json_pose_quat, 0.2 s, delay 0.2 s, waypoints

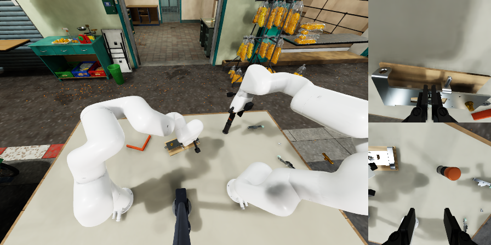R 399 -350 289, 0 0 -100, 37 -93 0, 52. L 373 -60 59, 23 15 -96, -51 86 1, 6. Camera -83 -6 805, 65 -5 -76, -8 -100 0
{"right": {"position": [0.399, -0.350, 0.289], "rotation": [0.000, 0.982, 0.187, 0.001], "gripper": 0.052}, "left": {"position": [0.373, -0.060, 0.059], "rotation": [0.134, -0.261, 0.955, 0.041], "gripper": 0.006}}

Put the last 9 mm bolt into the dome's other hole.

{"right": {"rotation": [-0.001, 0.982, 0.187, -0.007]}, "left": {"position": [0.373, -0.060, 0.060], "rotation": [0.129, -0.267, 0.954, 0.042], "gripper": 0.013}}
